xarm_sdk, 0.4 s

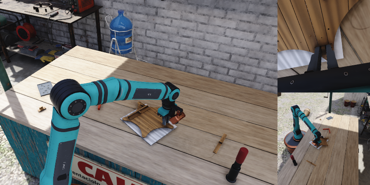R 665 -337 796, 0 0 -100, 91 -41 0, 14. Base. Camera -267 -566 1732, 73 32 -61, 41 -91 2
arm.set_servo_cartesian([665.4, -336.9, 795.5, 179.8, -0.3, 65.6])
arm.set_gripper_position(106)
base.move(0.0, 0.0, 0.0)

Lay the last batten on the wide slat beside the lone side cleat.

arm.set_servo_cartesian([664.6, -358.4, 833.7, 179.9, -0.3, 66.1])
arm.set_gripper_position(168)
